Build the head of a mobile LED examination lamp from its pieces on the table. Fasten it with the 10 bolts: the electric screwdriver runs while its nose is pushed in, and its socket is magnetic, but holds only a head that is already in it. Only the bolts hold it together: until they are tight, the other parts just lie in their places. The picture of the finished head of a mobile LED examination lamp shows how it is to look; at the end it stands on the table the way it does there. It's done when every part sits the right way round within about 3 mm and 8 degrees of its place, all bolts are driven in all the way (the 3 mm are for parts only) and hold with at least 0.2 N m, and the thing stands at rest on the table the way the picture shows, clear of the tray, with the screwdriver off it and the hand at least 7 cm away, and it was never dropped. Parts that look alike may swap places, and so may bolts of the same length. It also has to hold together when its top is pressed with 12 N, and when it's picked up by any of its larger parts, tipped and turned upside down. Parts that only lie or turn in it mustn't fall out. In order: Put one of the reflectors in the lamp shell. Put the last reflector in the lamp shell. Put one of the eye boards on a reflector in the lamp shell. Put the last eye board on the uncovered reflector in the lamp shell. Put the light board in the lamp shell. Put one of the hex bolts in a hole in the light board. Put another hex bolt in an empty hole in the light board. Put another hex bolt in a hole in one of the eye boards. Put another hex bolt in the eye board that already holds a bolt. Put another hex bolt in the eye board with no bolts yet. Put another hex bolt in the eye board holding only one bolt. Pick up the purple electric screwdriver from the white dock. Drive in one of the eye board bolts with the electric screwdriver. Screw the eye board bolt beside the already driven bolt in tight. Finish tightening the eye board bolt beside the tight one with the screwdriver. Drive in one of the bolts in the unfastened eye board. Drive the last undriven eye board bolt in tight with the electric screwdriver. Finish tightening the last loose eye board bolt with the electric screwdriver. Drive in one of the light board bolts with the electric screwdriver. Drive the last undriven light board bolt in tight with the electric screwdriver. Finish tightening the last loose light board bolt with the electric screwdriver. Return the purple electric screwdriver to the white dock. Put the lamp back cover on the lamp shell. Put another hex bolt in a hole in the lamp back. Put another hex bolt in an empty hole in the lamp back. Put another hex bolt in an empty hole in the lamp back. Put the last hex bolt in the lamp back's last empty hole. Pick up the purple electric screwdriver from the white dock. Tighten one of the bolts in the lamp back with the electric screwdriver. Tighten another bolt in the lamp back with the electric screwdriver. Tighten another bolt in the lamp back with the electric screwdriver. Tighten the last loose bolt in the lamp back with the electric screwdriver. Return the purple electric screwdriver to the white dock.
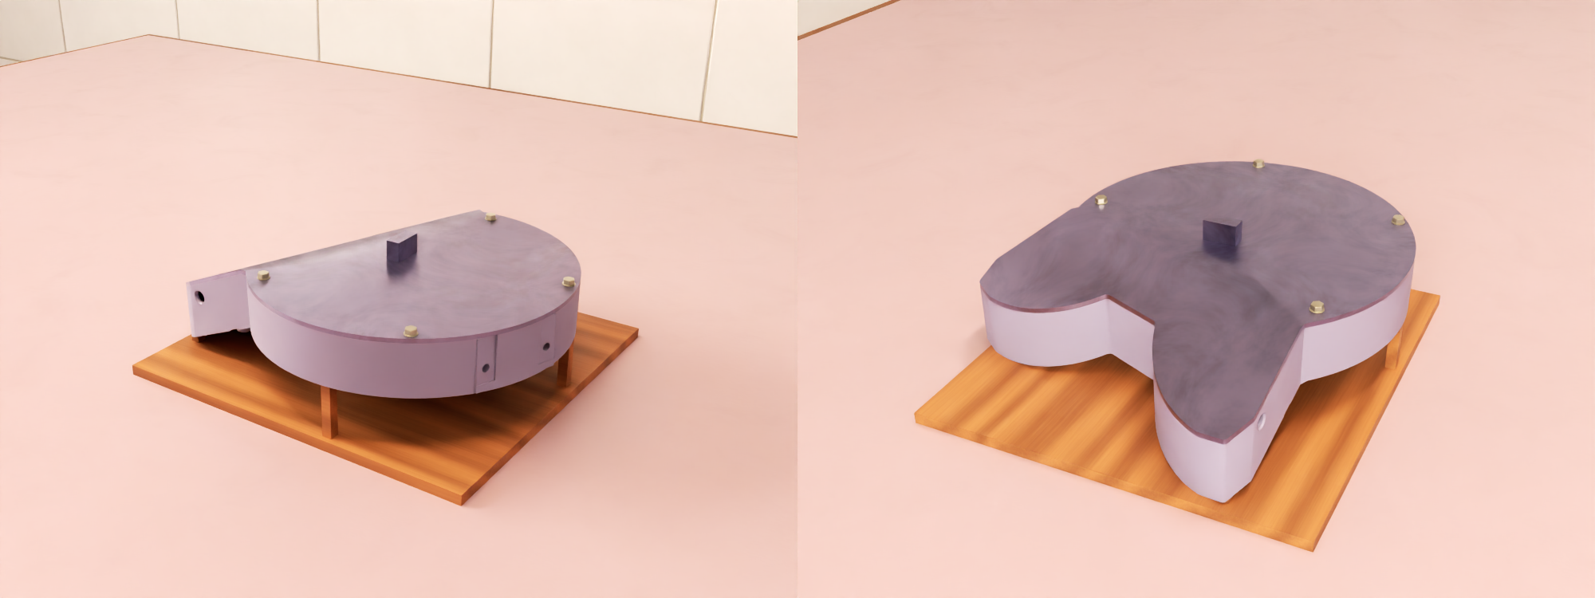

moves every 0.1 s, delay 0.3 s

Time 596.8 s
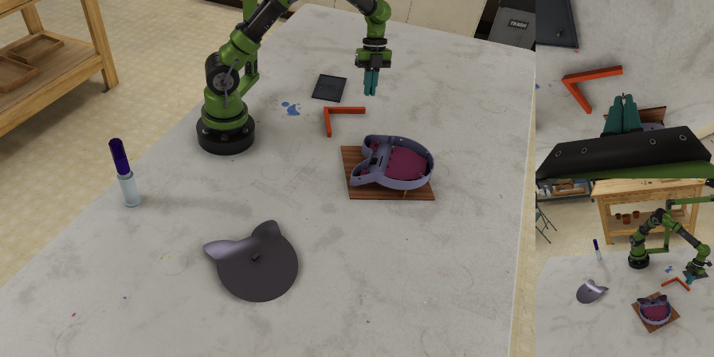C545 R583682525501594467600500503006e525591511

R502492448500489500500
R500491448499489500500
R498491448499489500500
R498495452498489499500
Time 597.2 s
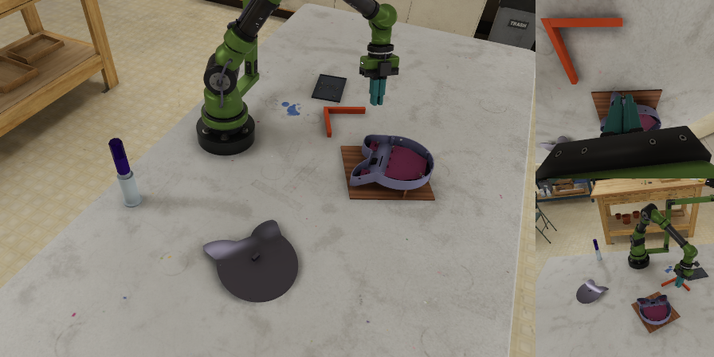C545 R583677504506595470598500519006e516584501

R500503459497491499500
R501513472498494500500
R500522486499497500500
R499525494
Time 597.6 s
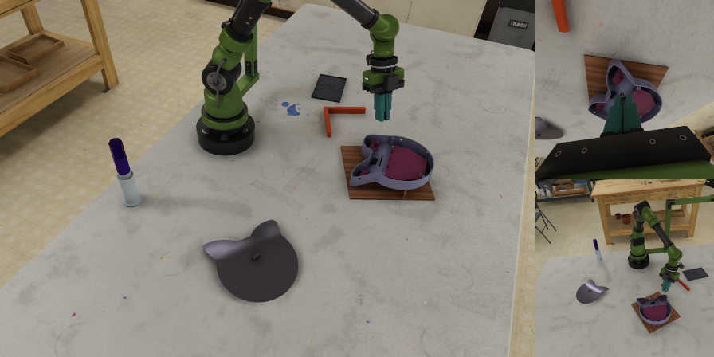C545 R582674482512594469594500535006e509580494

R500521499e511507494
R500514500
R500506500
hold
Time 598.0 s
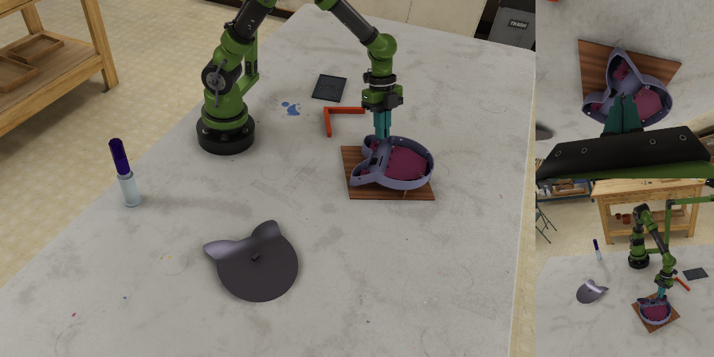C545 R582682476513594468592500539006e512582491

hold
hold
hold
hold
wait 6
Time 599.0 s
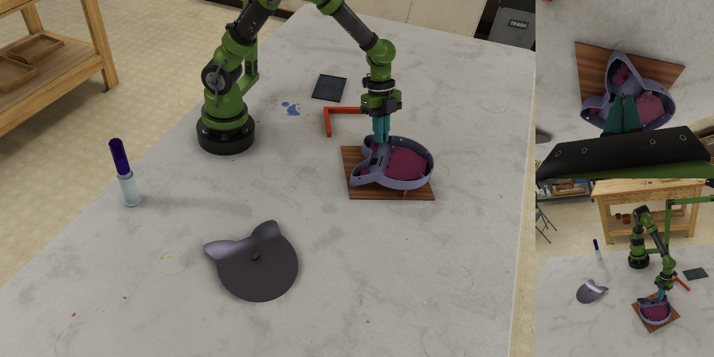C545 R582686476513594468592500539006e514583490

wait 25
R500503500
R500508501500499501500
R500512501
R500513501499500501500
R500512501
R500508501
R500504500
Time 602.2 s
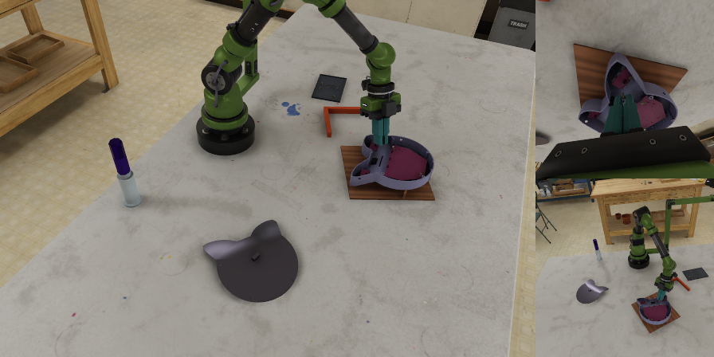C545 R582689476513594468592501540006e516584490

hold
hold
hold
hold
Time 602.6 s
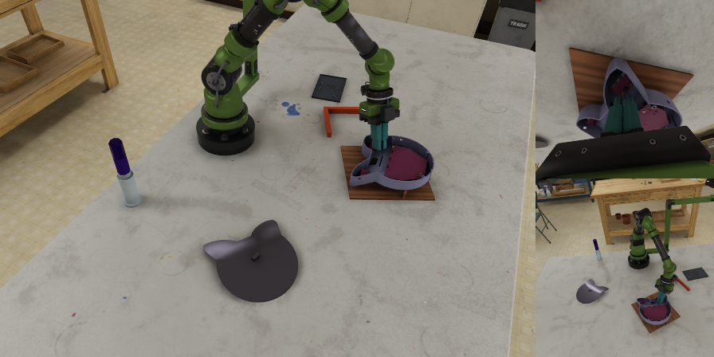C545 R582693476512594468592502539006e518586490

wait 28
R500500500501500499500
R500500500502500498500
hold
hold
hold
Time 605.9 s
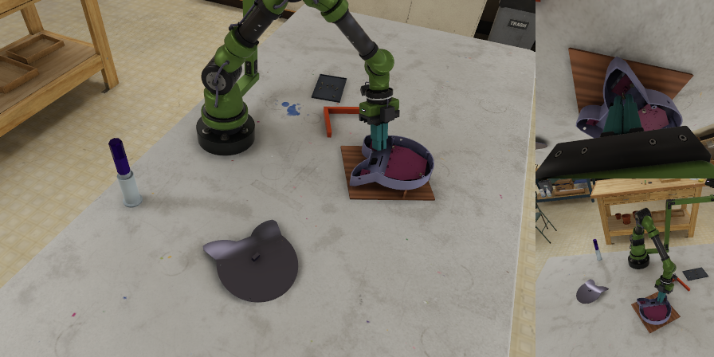C545 R582693476513594468592501539006e518586490

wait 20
R501500500
R501500500499500501500
hold
hold
hold
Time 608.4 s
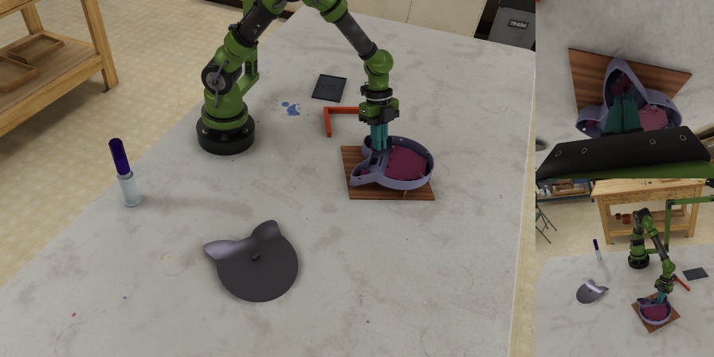C545 R583693476514594469592500539006e518586490

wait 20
R500502500
hold
R499502500
hold
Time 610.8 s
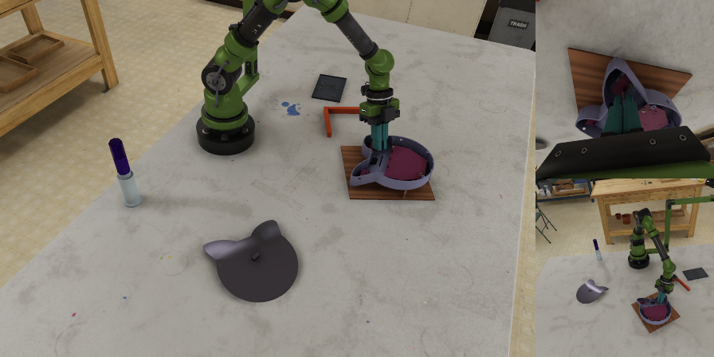C545 R583693476513594468592501539006e518586490

R500501499
hold
hold
hold
